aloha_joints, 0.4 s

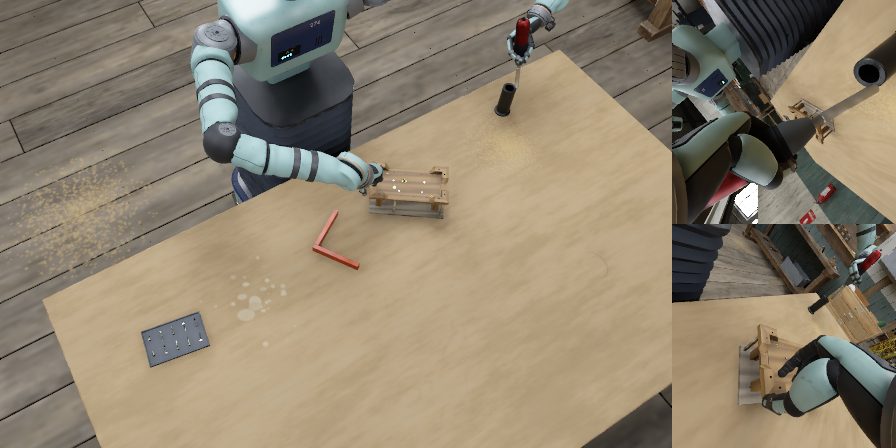R joints 95 47 -90 89 -68 56 106, 496 -26 113, 1 0 -100, -23 97 0, 15, tips 12 20 105, 13 59 105, 5 36 62. L joints 50 110 -74 78 -23 100 -52, 432 501 235, 82 -46 -33, 54 83 17, 0, tips 12 -35 101, 18 -42 102, 4 -38 101. Torso joints 198. Base. Camera 1255 -597 1492, -44 27 -86, 53 85 0
[0.878, 1.927, -1.287, 1.359, -0.397, 1.749, -0.916, 0.00, 0.012, -0.035, 0.101, 0.018, -0.042, 0.102, 0.004, -0.038, 0.101, 1.667, 0.818, -1.577, 1.551, -1.186, 0.980, 1.846, 0.19, 0.012, 0.020, 0.105, 0.013, 0.059, 0.105, 0.005, 0.036, 0.062, 0.198, 0.000, 0.000, 0.000]

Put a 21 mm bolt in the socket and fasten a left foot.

[0.892, 1.948, -1.267, 1.364, -0.413, 1.762, -0.884, 0.00, 0.014, -0.053, 0.093, 0.016, -0.025, 0.094, 0.004, -0.036, 0.100, 1.697, 0.833, -1.568, 1.564, -1.180, 1.006, 1.855, 0.19, 0.012, 0.020, 0.105, 0.013, 0.059, 0.105, 0.005, 0.037, 0.062, 0.198, 0.000, 0.000, 0.000]
